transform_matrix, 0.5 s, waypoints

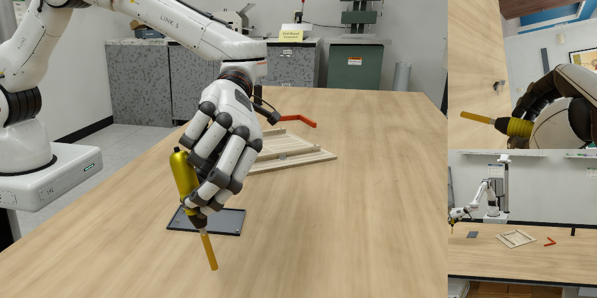R 669 -275 908, -43 -53 -73, 60 -77 20, 25, tips 21 43 176, 33 90 177, 9 89 177, -14 61 80, -31 59 72. Base. Camera 858 -742 1167, -28 90 -34, 96 29 -1
matrix: 0.672 0.603 -0.429 0.669 0.357 -0.772 -0.526 -0.275 -0.649 0.200 -0.734 0.908; gripper: 0.025; thumb: 0.021 0.043 0.176; index: 0.033 0.090 0.177; middle: 0.009 0.089 0.177; ring: -0.014 0.061 0.080; little: -0.031 0.059 0.072
base: 0.000 0.000 0.000

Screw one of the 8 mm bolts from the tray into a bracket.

matrix: 0.467 0.735 -0.491 0.693 0.442 -0.675 -0.590 -0.169 -0.766 0.058 -0.640 0.912; gripper: 0.011; thumb: 0.023 0.066 0.169; index: 0.032 0.080 0.175; middle: 0.009 0.079 0.173; ring: -0.015 0.062 0.080; little: -0.030 0.059 0.073
